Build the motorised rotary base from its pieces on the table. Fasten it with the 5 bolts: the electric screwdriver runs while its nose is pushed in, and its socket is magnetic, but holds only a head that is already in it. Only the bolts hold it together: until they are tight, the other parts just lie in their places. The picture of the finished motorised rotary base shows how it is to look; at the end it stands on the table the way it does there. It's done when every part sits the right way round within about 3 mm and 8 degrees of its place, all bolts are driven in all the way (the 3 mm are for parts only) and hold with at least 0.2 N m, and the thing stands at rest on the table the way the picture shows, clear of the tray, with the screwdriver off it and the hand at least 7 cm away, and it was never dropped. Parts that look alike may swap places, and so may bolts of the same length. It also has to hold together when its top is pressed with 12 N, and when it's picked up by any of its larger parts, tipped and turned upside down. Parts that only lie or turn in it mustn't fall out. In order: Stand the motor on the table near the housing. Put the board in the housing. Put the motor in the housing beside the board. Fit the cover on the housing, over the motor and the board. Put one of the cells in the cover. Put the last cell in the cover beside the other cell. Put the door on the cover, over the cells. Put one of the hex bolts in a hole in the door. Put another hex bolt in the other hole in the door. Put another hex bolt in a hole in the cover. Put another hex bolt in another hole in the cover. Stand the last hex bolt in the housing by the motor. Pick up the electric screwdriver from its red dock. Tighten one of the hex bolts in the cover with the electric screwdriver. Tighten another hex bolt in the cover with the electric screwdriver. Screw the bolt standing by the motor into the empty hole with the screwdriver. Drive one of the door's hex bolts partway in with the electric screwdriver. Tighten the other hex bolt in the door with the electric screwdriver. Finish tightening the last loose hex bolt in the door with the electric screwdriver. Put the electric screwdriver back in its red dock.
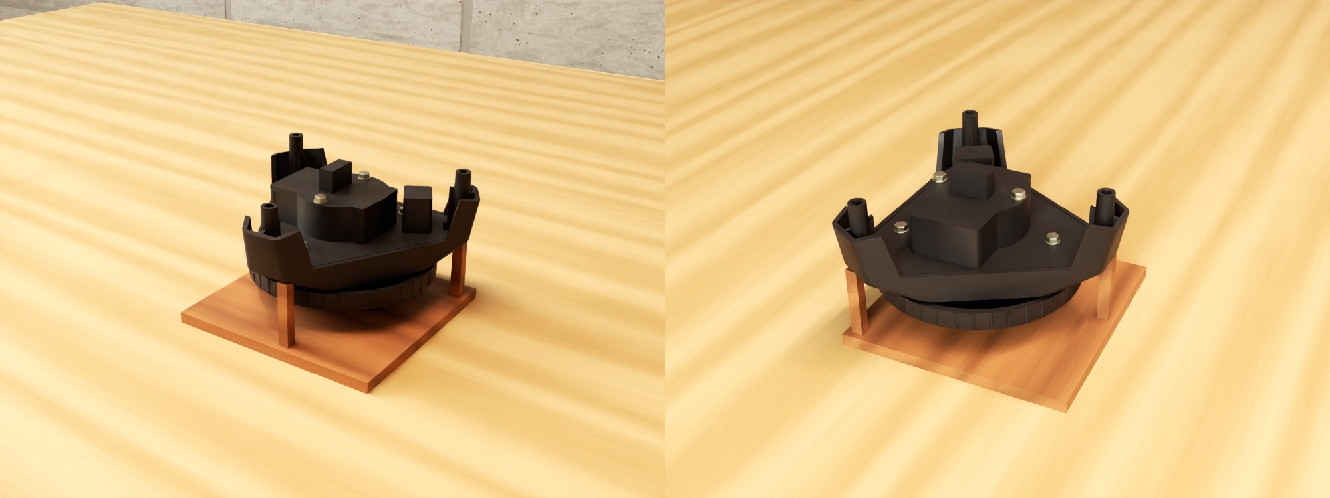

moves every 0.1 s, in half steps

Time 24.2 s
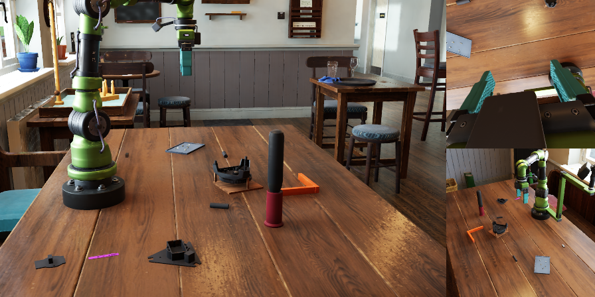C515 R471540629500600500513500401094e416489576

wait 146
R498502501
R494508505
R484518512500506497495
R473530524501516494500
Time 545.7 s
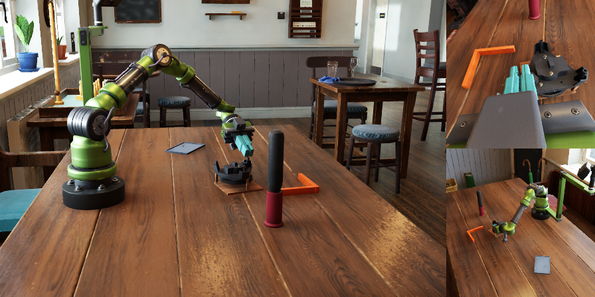C515 R520598609531540414406499466006e450528625

R502502499489500496500
R500502500489500496500
R500502500488500497500
R500502500488500497500
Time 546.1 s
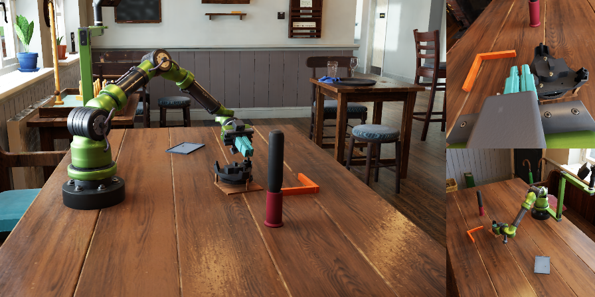C515 R520598609533531411406499465006e449532629

R500502500489500496500
R500502500492500496500
R499502498493500498500
hold
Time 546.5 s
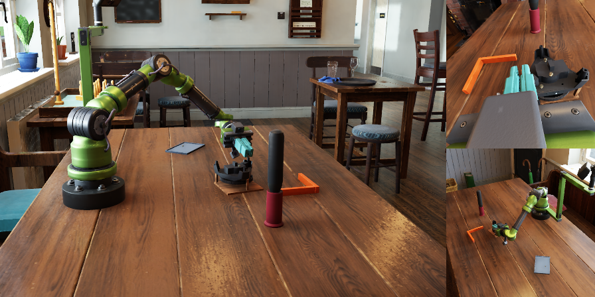C515 R520598609534524409406499465006e449535631

hold
hold
hold
hold
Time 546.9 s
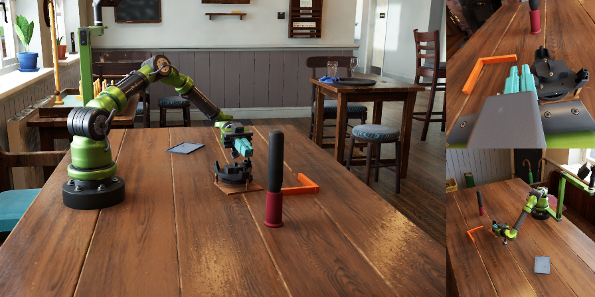C515 R520598609534524409406499465006e449536631

hold
hold
hold
hold
hold
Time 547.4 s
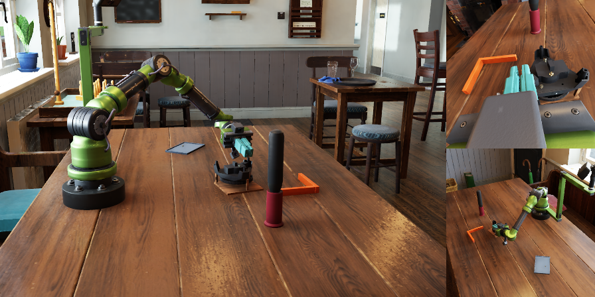C515 R520598609534524409406500465006e449536631

hold
R502502499500500500505
hold
hold
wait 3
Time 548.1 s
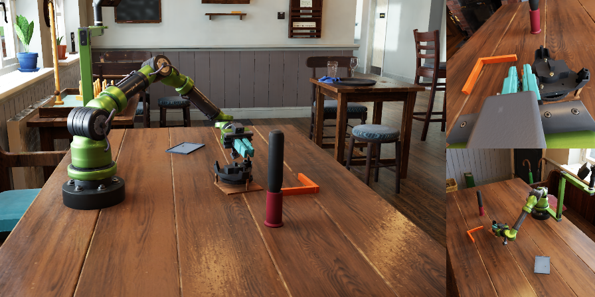C515 R520598609534524409406499465011e449536631

hold
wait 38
R497494502
R496488505501500502500
R498488507511500504500
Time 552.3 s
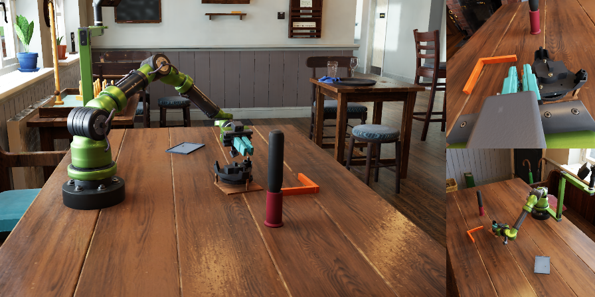C515 R520597610533525409406499465011e448535631

R498492507522500509500
R500496503535500513500
R500500500549500518500
R500502500560500522500
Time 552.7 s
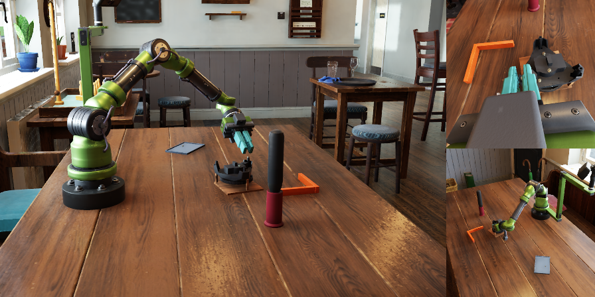C515 R520596610529555422406499465011e449523622

R500502503564498524500
R500500503559488525500
R500498503555470526500
R500498503549452528500
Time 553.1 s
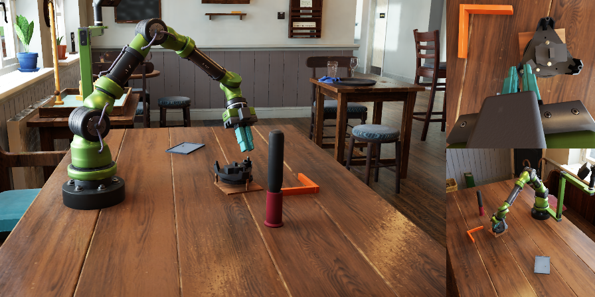C515 R519596611523588458413499450011e450507603

R500500503542440528500
R498500501537436532500
R500500500532434536500
R501500502524430535500
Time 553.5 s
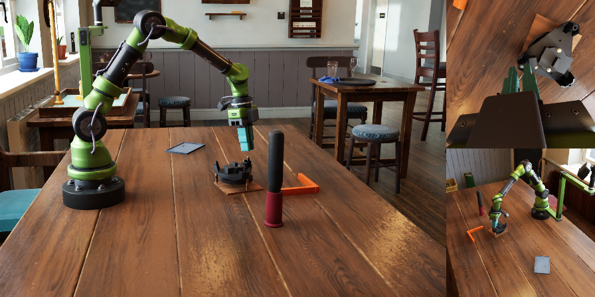C515 R519596611511599492448499415011e451502586

R498500501516424531500
R498502501506418521500
R500502500502412509504
R498502501500408503500
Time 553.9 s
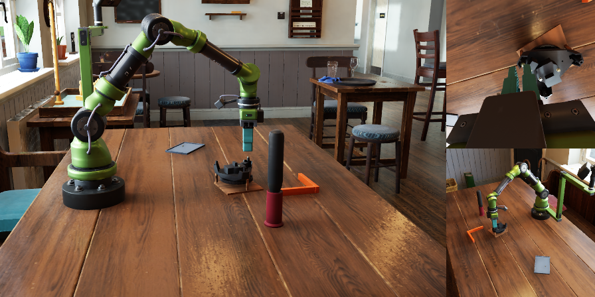C515 R519596611500600500509500400011e457505580

R500500500500406500500
R501500502500406500500
R500500503500406500504
R500502503500408500504
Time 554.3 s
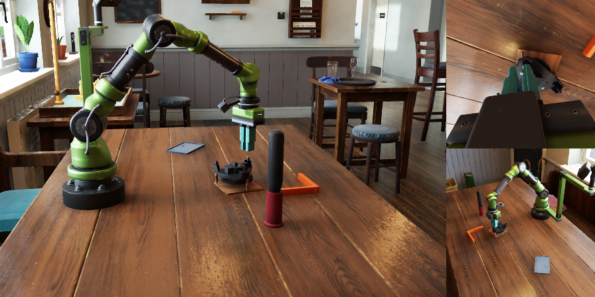C515 R520596612500600500572500431011e459506576

R498502501500408500504e510506480
R498500501499408498504
R500500500499408498500
R501500502500414500500
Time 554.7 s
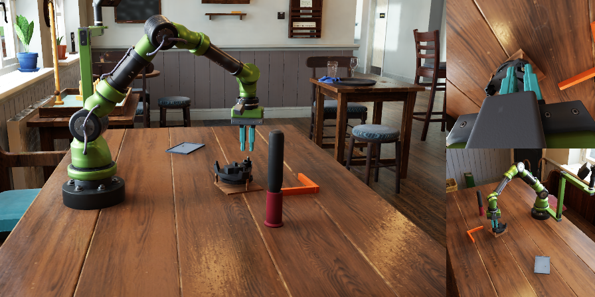C515 R520596612501600500600499493015e461507573

R500500503500424500500
R498500504500444500500
R498502504500466500503
R498502504500484500500
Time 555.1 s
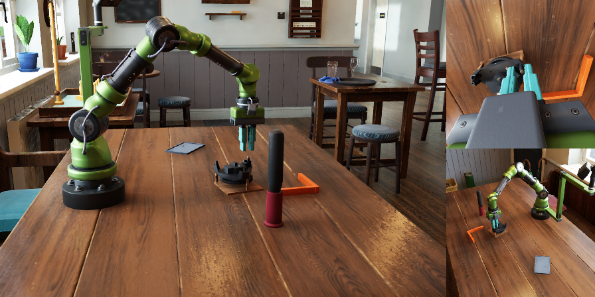C515 R520596613500600501596499530015e462508571

hold
hold
R500500500500502500495
hold
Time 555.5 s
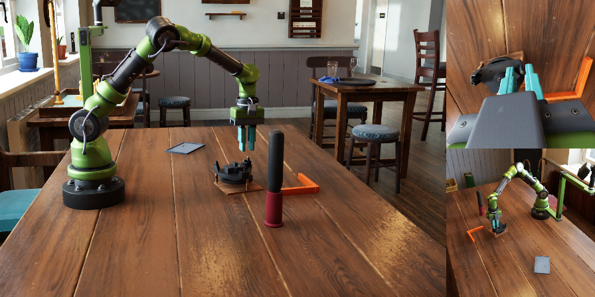C515 R520597613500600501595499530018e462508571

R500500500500500500500
R500500500500500500504
hold
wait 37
R500504500
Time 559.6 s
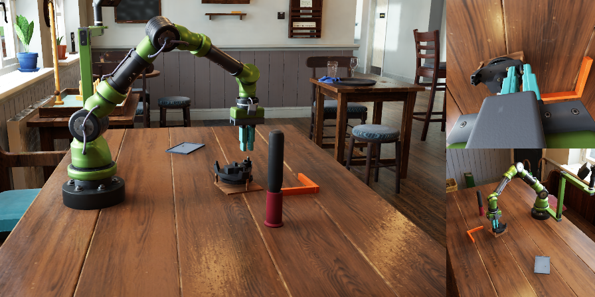C515 R520597613500600501595499530012e462508571

R502512499
R502518499
R500520500
R501516502
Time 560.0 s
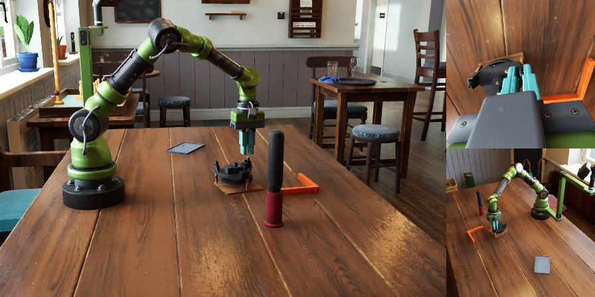C515 R520600613500600501595500530012e463509571

R501510502
R500506500
hold
hold
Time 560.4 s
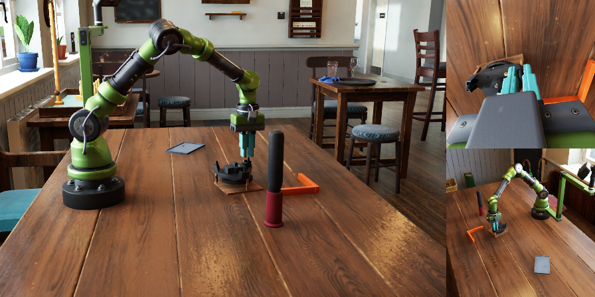C515 R520602613500600501595499530012e464509571

hold
hold
hold
hold
hold
hold
hold
hold
hold
hold
hold
hold
hold
hold
hold
hold
hold
hold
hold
hold
hold
hold
hold
hold
hold
hold
hold
R500498500
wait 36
R500500500500500500488
hold
hold
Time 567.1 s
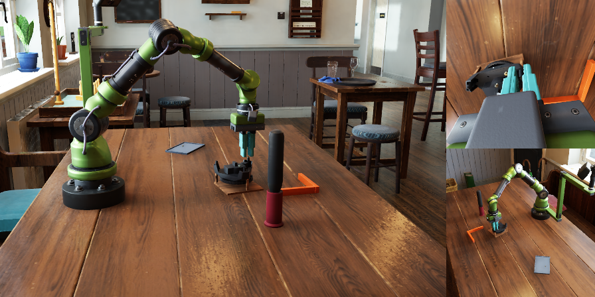C515 R520601613500600501595499530012e464509571

hold
hold
hold
hold
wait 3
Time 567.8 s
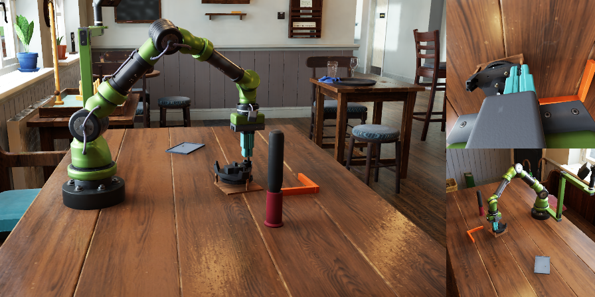C515 R520601613500600501595499530005e464509571

hold
hold
hold
hold
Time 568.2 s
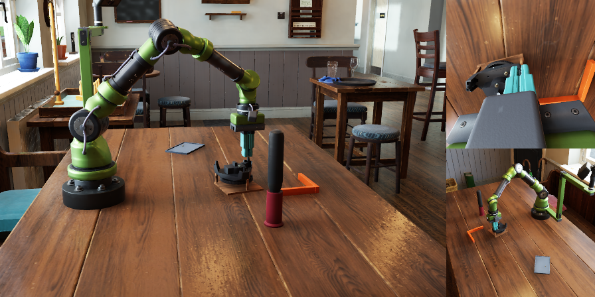C515 R520601613500600501595499530005e464509571

hold
hold
hold
hold
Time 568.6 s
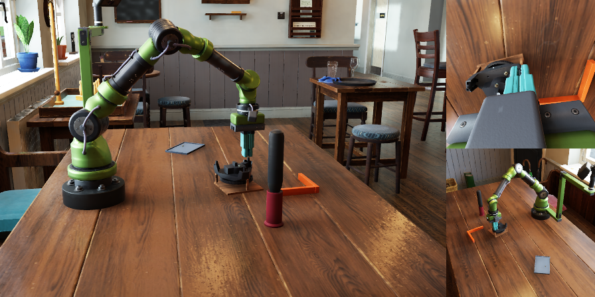C515 R520601613500600501595499530005e464509571

hold
hold
hold
hold
